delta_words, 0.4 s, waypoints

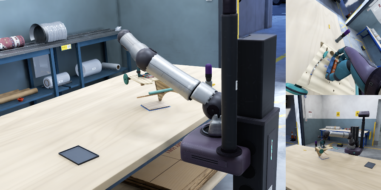R -8 441 1898, 0 100 0, 91 0 41, 47, tips 15 5 125, 15 90 127, 7 45 64, -11 43 57, -22 42 52. Base. Camera 622, -2 28 96, 100 6 0

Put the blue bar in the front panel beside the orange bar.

R up 7 near 1 tipaway 0 open 1t500499500i500501500m500499502r500500502l500499501 B500500500
